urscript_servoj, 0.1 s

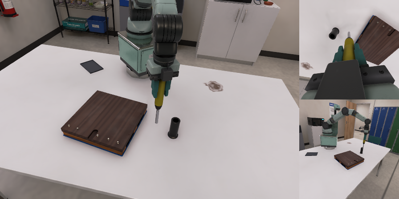R joints -69 49 -7 65 6 67 -12, 256 526 275, 0 0 -100, 96 -27 0, 30. Camera 597 930 684, -45 -62 -65, -83 55 5
servoj([-1.1990, 0.8530, -0.1180, 1.1304, 0.1011, 1.1643, -0.2137])
rq_move(174)

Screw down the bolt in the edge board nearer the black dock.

servoj([-1.1078, 0.9056, -0.1107, 1.0324, 0.0965, 1.2072, -0.2900])
rq_move(254)
